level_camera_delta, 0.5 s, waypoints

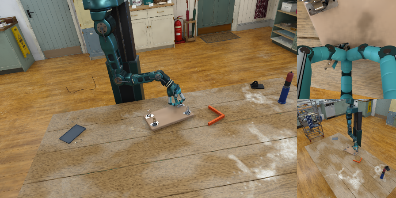R 109 826 1111, 20 98 -6, -89 20 41, 0, tips 0 -8 136, 7 4 136, -8 5 136. Base. Camera 870, -6 56 82, 99 11 0

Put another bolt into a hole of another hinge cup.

R499503497500500500499t500501499i498499499m502499499 B500500500
